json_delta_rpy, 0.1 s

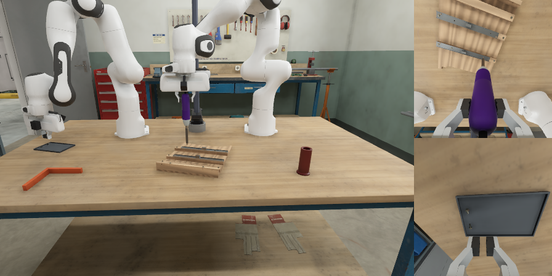R 240 -705 820, -2 -6 -100, 35 93 -6, 9. L 335 -44 1002, 0 0 -100, 0 -100 0, 33. Camera 1343 5 1186, -94 4 -33, 4 100 0

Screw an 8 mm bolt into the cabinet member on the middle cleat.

{"right": {"position": {"x": -5.8, "y": -6.2, "z": -5.2}, "rotation": {"roll": -1.0, "pitch": 0.0, "yaw": 0.9}, "grip": 0.12}, "left": {"grip": 0.00}}
